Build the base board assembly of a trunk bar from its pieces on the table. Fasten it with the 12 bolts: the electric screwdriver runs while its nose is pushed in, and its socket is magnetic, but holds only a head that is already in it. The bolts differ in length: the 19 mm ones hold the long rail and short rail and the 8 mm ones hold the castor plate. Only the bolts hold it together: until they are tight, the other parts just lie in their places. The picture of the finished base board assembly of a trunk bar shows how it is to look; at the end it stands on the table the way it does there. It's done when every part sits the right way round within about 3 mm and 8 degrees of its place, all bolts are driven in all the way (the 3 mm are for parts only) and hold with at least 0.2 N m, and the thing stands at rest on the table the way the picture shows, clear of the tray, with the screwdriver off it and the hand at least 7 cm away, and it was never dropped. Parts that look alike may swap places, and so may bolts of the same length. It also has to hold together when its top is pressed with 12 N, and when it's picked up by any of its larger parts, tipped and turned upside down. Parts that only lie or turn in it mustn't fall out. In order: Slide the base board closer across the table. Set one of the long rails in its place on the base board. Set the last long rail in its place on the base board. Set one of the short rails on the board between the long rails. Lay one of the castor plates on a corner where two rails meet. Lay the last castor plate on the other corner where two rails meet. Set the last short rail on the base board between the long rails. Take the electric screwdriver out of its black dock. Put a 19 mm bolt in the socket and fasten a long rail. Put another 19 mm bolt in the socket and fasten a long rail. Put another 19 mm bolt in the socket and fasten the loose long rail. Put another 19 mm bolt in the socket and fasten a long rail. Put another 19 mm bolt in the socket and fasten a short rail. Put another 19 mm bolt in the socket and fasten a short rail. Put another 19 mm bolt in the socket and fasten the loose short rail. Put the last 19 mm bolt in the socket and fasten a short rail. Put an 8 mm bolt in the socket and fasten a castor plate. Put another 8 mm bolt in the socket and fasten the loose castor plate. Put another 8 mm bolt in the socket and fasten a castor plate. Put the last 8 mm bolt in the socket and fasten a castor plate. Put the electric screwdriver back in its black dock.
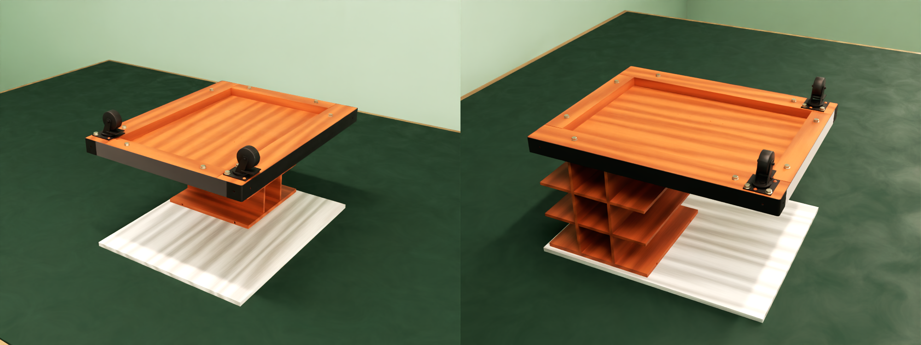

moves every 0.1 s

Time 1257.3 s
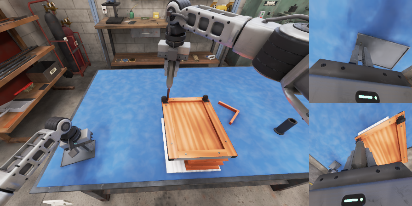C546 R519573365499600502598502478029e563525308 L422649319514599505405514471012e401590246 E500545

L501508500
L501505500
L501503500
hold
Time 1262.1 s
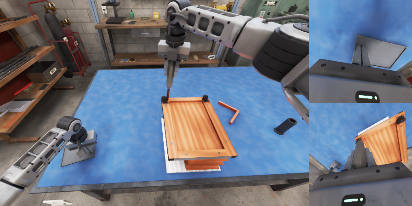C546 R519573365498600502598502478029e563525308 L422651319500600500405500470002e403591249 E500545

hold
hold
hold
L500502500500500500504
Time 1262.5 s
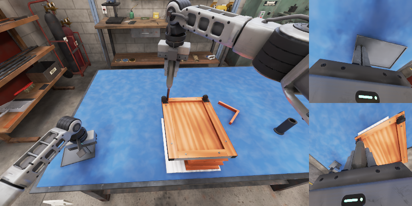C546 R519573365498600502598502478029e563525308 L422651319500600500405500470002e403591249 E500545

hold
hold
hold
hold
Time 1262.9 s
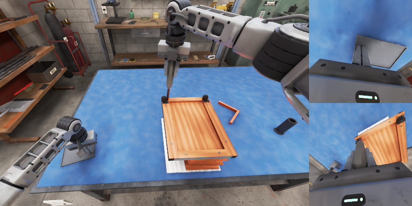C546 R519573365498600502598502478029e563525308 L422651319500600500405500470002e403592249 E500545

hold
hold
hold
L500497500
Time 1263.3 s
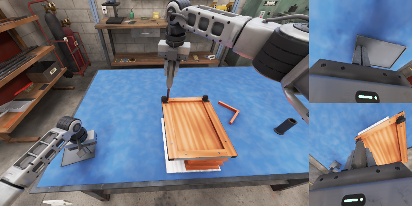C546 R519573365498600502598502478029e563525308 L422651319500600500405500470002e403592249 E500545

L501490500500500499500
L507481501500496496500
L516476502499491491500
L529478502498485484500
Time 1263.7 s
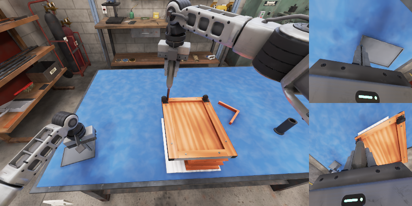C546 R519573365498600502598502478029e563525308 L427643319509600500408508462002e403591249 E500545

L540486503496480477500
R500509497 L547494503493477473500
L548497504491476472500
L548497503489477472500
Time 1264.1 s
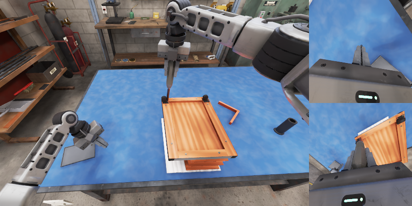C546 R519573365499600502598502478029e563525308 L446640320547589499435533432002e413597249 E500545

L549496503487478472500
L550494503484479473500
L549493503482481473500
L548493503481483472500
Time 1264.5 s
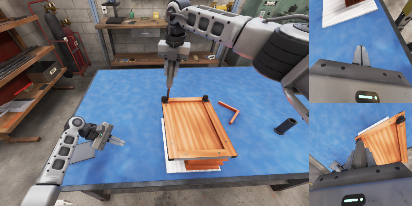C546 R519573365498600502598502478029e563525308 L467637321578562499473532409002e426602249 E500545

L547494502479485472500
L543494502479489474500
L538494502480491476500
L530495503484494481500
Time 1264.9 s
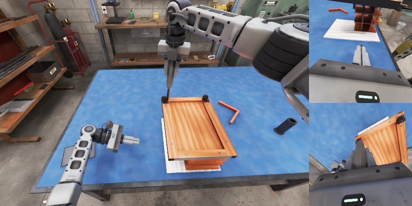C546 R519573365498600502598502478029e563525308 L485634321596529499497508400002e439604251 E500545

L520497502488496487500
L510499502493498493500
L504500501
hold
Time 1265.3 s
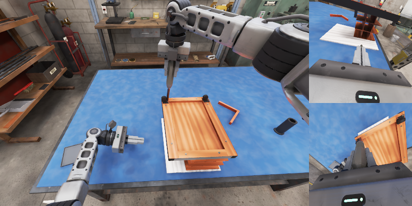C546 R519573365498600502598502478029e563525308 L489634322598520500500500400002e443604253 E500545

hold
L500501500
hold
hold
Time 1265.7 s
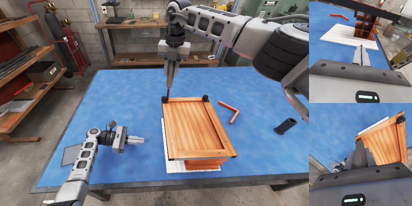C546 R519573365498600502598502478029e563525308 L489634322598520500500500400002e443604253 E500545

hold
hold
hold
hold
